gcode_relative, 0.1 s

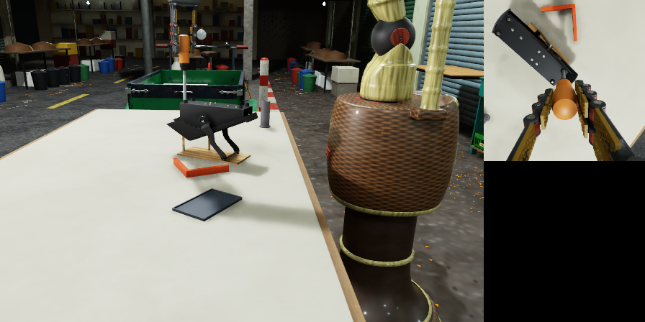R 677 16 349, 5 -2 -100, 91 41 3, 36. Base. Camera 456 1288 400, 3 -95 -31, -100 -3 1

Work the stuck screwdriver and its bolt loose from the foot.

G91 G1 X0.0 Y0.0 Z0.0 A0.0 B0.0 C0.0 S20.4
